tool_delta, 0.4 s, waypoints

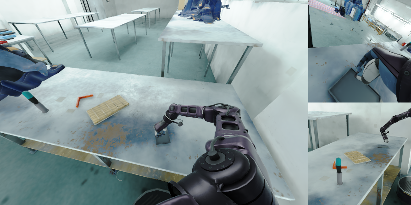R 37 629 328, -2 97 -25, -93 -11 -36, 0, tips 14 32 90, 16 43 92, 5 36 59, -8 35 52, -18 33 47. Base. Head -34 44. Camera 694, 0 70 71, 100 0 0

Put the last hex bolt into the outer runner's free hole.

R501499500500500500500t501502500i500499499m500500499l500500500 B508515500
